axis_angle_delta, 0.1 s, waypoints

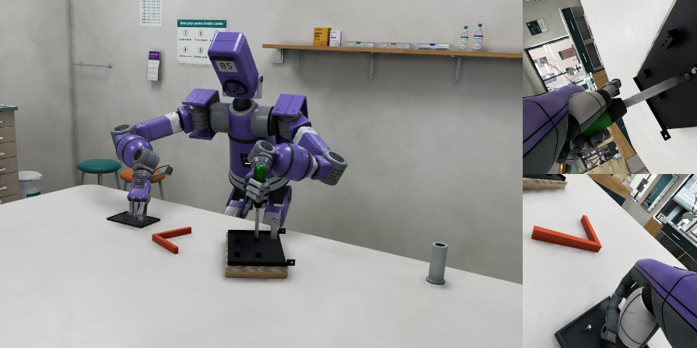R 609 -145 770, 10 3 -99, 94 31 11, 0, tips 17 41 105, 19 54 108, 7 44 68, -10 41 61. L 703 319 926, 50 80 -34, -83 56 9, 0, tips 65 -95 79, 21 -31 72, 5 -28 61, -10 -25 56. Base. Camera 2004 725 1324, -92 -31 -23, -33 94 4

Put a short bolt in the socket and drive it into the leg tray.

right position: -0.2 0.7 3.5; rotation: -0.23 0.06 0.97 9.1; gripper: 0.1; thumb: 0.1 0.2 -0.1; index: 0.0 -0.2 -0.1; middle: 0.0 0.0 0.0; ring: 0.0 0.0 -0.1
left position: 0.0 -0.1 1.8; rotation: -0.91 0.41 0.00 0.3; thumb: -0.1 0.0 0.1; index: 0.0 -0.1 -0.4; middle: 0.0 -0.3 -0.2; ring: -0.1 -0.4 -0.6
